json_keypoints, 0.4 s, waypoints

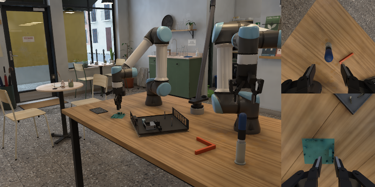R 447 -380 70, -1 1 -100, -78 -63 0, 31. L 453 601 300, 0 0 -100, 68 -73 0, 60. Camera 1423 1109 567, -61 -76 -22, -78 63 -3
{"right": {"points": [448.0, -380.7, 189.9, 467.0, -363.9, 69.9, 427.6, -395.8, 69.9]}, "left": {"points": [452.8, 600.5, 419.7, 479.9, 571.3, 299.7, 425.6, 630.1, 299.8]}}

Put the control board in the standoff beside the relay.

{"right": {"points": [442.1, -389.0, 168.8, 461.5, -372.7, 48.8, 422.1, -404.6, 48.8]}, "left": {"points": [452.7, 600.5, 419.7, 479.9, 571.3, 299.6, 425.7, 630.0, 299.7]}}
